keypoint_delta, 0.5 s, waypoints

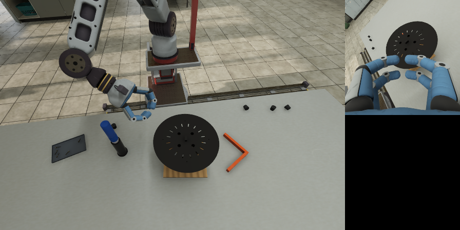R -84 413 342, 75 65 -15, -49 38 -78, 10, tips 18 -13 131, 18 13 131, -18 13 130, -18 -13 131. Base. Camera 672, -2 78 62, 100 3 0

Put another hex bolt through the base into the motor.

R335492528452550504428553516t500500500i500500500m500500500r500500500 B500500500
